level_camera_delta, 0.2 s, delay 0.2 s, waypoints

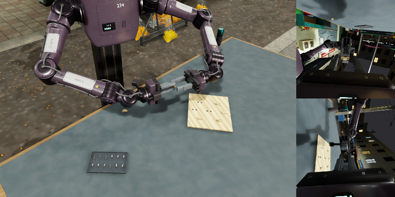R 103 617 835, 90 0 43, 0 -100 -1, 13. L 122 619 844, -91 0 -42, 42 2 -91, 44. Base. Camera 772, 0 64 77, 100 1 0

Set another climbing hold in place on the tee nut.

R499500500499501501497 L500500500500499500498 B500500500
